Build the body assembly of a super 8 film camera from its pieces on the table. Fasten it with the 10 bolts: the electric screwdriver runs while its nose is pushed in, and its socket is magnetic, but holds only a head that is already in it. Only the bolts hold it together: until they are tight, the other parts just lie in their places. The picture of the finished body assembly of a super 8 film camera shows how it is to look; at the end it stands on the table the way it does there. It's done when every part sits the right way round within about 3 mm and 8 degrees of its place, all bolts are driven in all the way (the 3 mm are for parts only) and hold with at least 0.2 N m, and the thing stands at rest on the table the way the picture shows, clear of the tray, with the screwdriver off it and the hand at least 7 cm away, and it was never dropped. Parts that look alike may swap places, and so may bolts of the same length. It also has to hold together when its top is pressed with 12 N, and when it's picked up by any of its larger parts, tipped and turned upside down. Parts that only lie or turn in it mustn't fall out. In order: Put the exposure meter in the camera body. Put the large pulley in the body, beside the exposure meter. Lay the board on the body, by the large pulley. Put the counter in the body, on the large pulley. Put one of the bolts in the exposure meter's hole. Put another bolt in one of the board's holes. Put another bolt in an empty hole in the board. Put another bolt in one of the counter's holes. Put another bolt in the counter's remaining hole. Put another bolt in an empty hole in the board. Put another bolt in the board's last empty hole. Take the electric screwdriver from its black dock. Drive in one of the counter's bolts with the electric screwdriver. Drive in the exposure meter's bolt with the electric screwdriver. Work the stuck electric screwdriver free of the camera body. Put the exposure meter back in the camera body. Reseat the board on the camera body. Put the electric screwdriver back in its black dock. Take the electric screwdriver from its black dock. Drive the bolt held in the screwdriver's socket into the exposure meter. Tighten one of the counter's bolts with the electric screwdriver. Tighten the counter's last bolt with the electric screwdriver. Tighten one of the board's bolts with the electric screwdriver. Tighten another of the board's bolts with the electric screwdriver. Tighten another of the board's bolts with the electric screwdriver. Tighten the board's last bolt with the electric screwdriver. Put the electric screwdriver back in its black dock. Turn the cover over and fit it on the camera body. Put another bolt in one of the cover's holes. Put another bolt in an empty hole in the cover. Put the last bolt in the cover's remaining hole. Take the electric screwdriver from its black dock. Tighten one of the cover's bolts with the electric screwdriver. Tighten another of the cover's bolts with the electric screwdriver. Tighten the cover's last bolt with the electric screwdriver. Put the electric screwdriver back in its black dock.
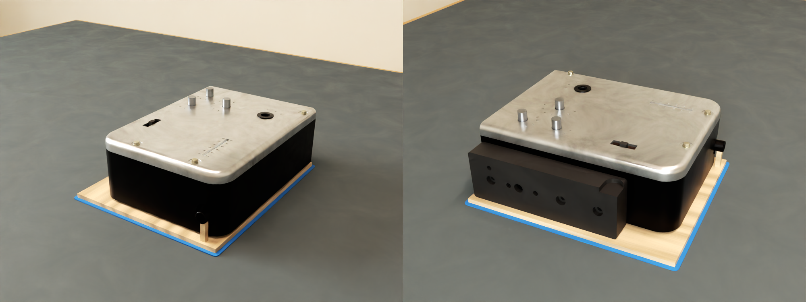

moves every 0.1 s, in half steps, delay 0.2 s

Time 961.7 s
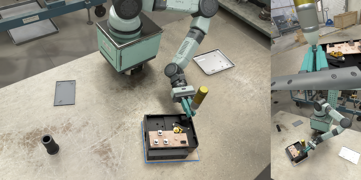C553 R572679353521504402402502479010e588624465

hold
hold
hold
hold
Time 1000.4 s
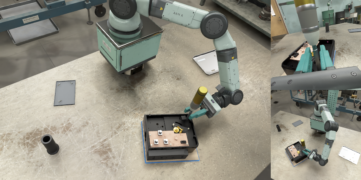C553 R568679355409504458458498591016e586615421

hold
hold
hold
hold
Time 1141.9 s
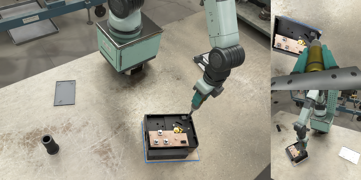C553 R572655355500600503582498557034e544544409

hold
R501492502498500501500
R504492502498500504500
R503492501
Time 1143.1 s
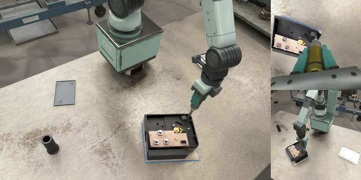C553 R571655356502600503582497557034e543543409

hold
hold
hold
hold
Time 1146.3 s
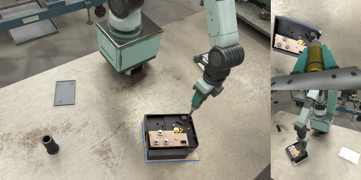C553 R572655356500600502582499557034e544543410

R492492503497498495500
R492492498500500496500
R494492494503500498500
R499492491506500499500
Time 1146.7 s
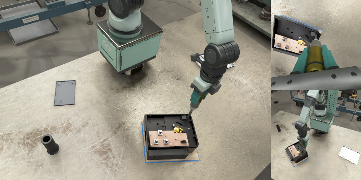C553 R571655357503600500582498557034e542541411

R502492492507500503500
R507492493504500507500
R509492499501500509500
R508492502498500508500
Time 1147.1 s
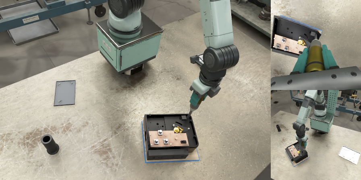C553 R571655355503600504582496557034e543543408

R506492506494500506500
R502492511492500503500
R497492511493500500500
R495492508493498497500
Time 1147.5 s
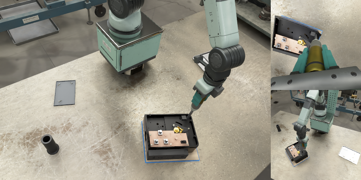C553 R572655356499600502582499557034e544544410

R492492503497498495500
R492492498501500494500
R496492493503500498500
R499492491507500500500
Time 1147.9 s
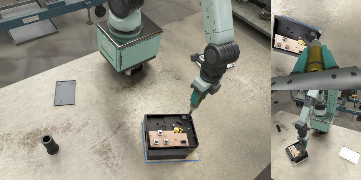C553 R570655357504600500582497557034e541541410

R504492491507500503500
R506492494504500507500
R509492499500500507500
R509492504497500507500
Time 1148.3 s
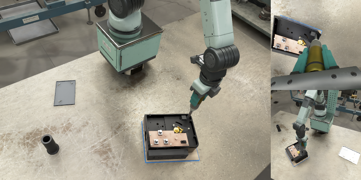C553 R570655355503600504582495557034e542543408

R507492507494500506500
R504492510493500504500
R498492508493500500500
R494492506495500496500
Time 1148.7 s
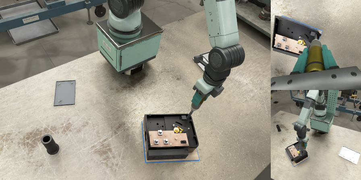C553 R572655356499600502582499557034e544543410

R492492503497498495500
R492492498501498494500
R496492493504500495500
R499492491506500499500e503506493
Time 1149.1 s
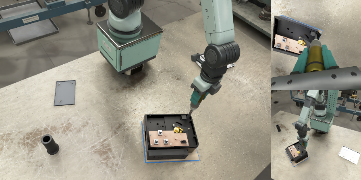C553 R571655357503600499582498557034e542542411

R504492491507500503500
R507492493504500507500
R511492498501500509500
R508492502497500507500
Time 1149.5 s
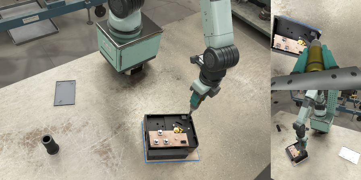C553 R570655355503600504582495557034e542543409

R507492507494500506500
R504492510492500503500
R499492510493500500500
R494492506493500497500
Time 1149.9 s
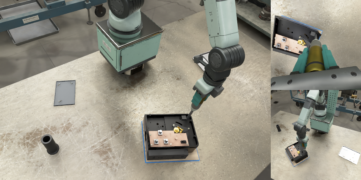C553 R572655356499600502582499557034e545544410

R492492503497498495500
R492492498500498493500
R496492493502500496500
R499494491506500499500
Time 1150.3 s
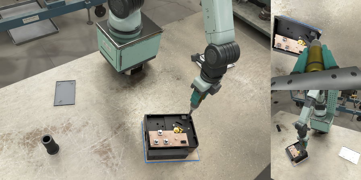C553 R570655357503600500582497557034e542542411

R504494491507500503500
R507492493504500507500
R509492499500500507500
R508492502497500507500
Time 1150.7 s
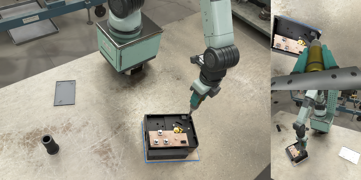C553 R570655355503600504582495557034e542543409

R506492506494500506500
R504492510493500504500
R499492510493500500500
R495492508493500497500
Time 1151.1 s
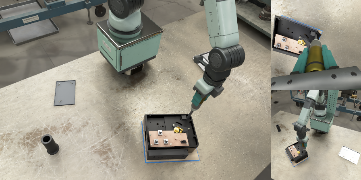C553 R572655356500600502582499557034e545544410

R492492503497498495500
R492492498500498493500
R494492494504500495500
R499492491507500500500
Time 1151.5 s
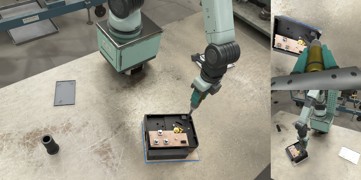C553 R571655357503600500582498557034e543542411

R504492491507500503500
R506492494506500506500
R508492497503500508500
R509492504497500507500
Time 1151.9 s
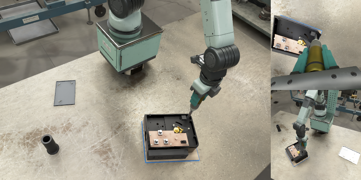C553 R570655355503600503582496557034e542543409

R507492507494500506500
R504492510493500504500
R498492508493500500500
R495492508493498497500
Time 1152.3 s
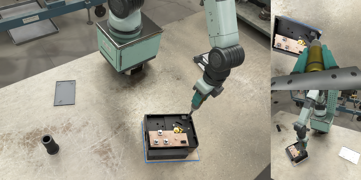C553 R572655356500600502582499557034e544543411

R492492503497498495500
R492492498500500496500
R494492494502500496500
R499492491506500499500
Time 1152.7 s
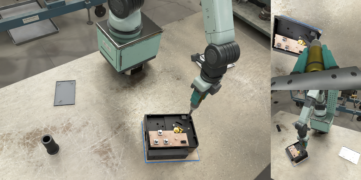C553 R571655357503600500582498557034e542542411

R502494492504500502500
R506494499500500504500
hold
hold
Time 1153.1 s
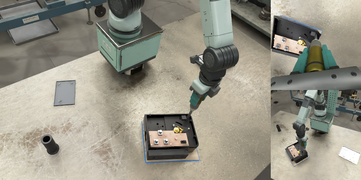C553 R570655355504600503582495557034e542543409

R500494500500500500500
hold
hold
hold
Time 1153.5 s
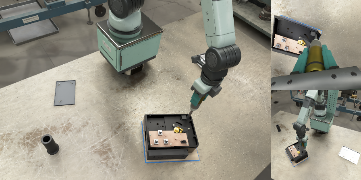C553 R571655356502600503582497557034e543543409

hold
hold
hold
hold
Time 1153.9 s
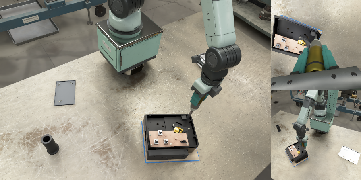C553 R571655356502600503582497557034e543543409

hold
hold
hold
hold
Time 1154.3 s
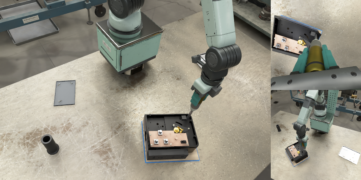C553 R571655356502600503582497557034e543543409

hold
hold
hold
hold
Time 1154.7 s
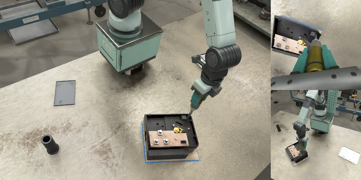C553 R571655356502600503582497557034e543543409

hold
hold
hold
hold
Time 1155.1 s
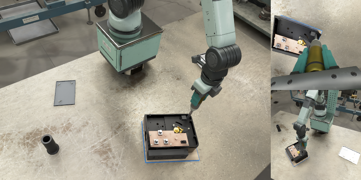C553 R571655356502600503582497557034e543543409

hold
hold
hold
hold
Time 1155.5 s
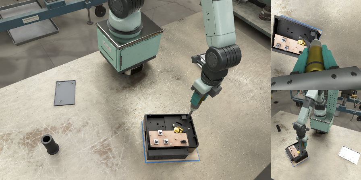C553 R571655356502600503582497557034e543543409

hold
hold
hold
hold
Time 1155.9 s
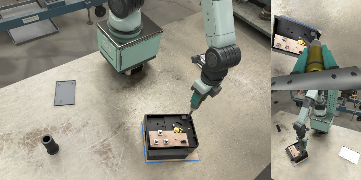C553 R571655356502600503582497557034e543543409

hold
hold
hold
hold
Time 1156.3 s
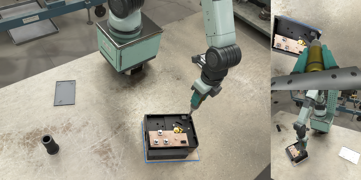C553 R571655356502600503582497557034e543543409

hold
hold
hold
hold
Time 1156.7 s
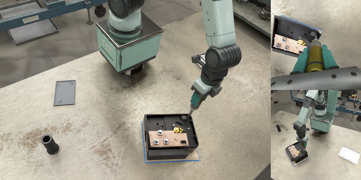C553 R571655356502600503582497557034e543543409

hold
hold
hold
hold
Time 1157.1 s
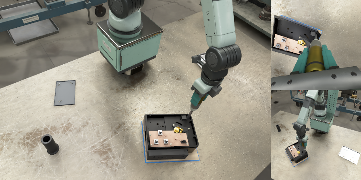C553 R571655356502600503582497557034e543543409

hold
hold
hold
hold
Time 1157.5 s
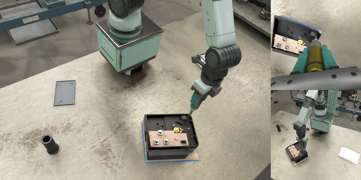C553 R571655356502600503582497557034e543543409

hold
hold
hold
hold
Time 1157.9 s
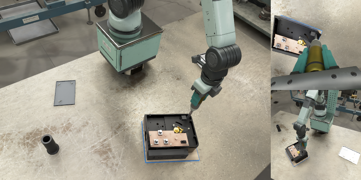C553 R571655356502600503582497557034e543543409

hold
hold
hold
hold
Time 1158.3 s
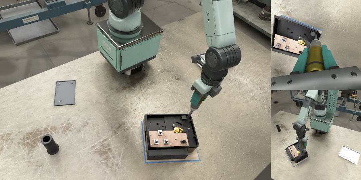C553 R571655356502600503582497557034e543543409

hold
hold
hold
hold
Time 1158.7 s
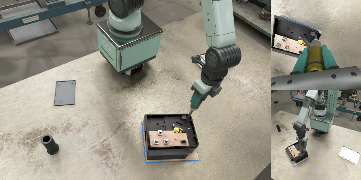C553 R571655356502600503582497557034e543543409

hold
hold
hold
hold
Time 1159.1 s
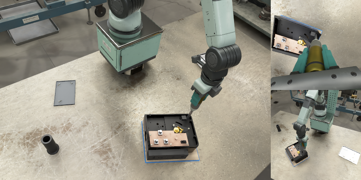C553 R571655356502600503582497557034e543543409

hold
hold
hold
hold
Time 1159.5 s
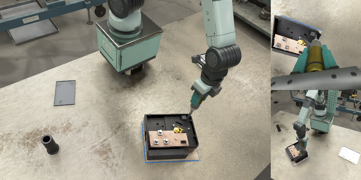C553 R571655356502600503582497557034e543543409

hold
hold
hold
hold
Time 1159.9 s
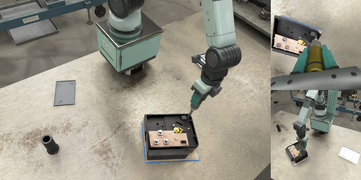C553 R571655356502600503582497557034e543543409

hold
hold
hold
hold
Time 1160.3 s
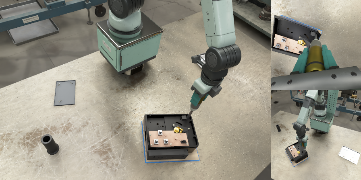C553 R571655356502600503582497557034e543543409

hold
hold
hold
hold
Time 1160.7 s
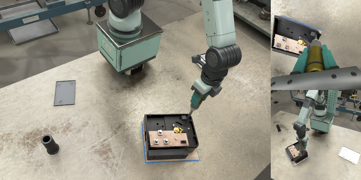C553 R571655356502600503582497557034e543543409

hold
hold
hold
hold
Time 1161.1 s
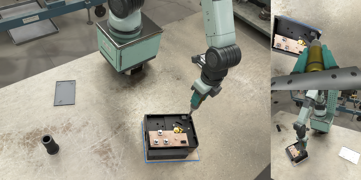C553 R571655356502600503582497557034e543543409

hold
hold
R500496500
hold
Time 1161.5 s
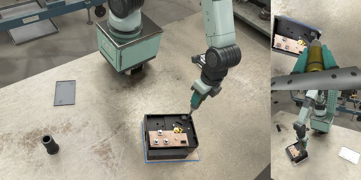C553 R571655356502600503582497557034e543543409

R499498498
hold
hold
hold
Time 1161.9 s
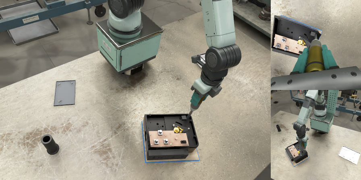C553 R571655356502600503582496557034e543543409

R500498500
hold
hold
hold
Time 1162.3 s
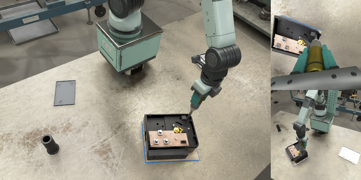C553 R571655356502600503582496557034e543543409

hold
hold
hold
hold
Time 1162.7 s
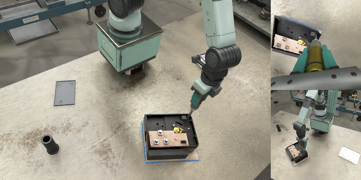C553 R571655356502600503582496557034e543543409

hold
hold
hold
hold
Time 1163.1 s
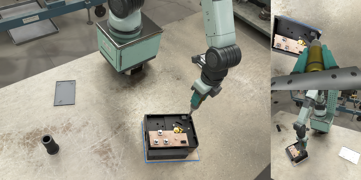C553 R571655356502600503582496557034e543543409

hold
hold
hold
hold
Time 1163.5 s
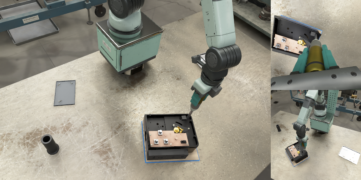C553 R571655356502600503582496557034e543543409

hold
hold
hold
hold
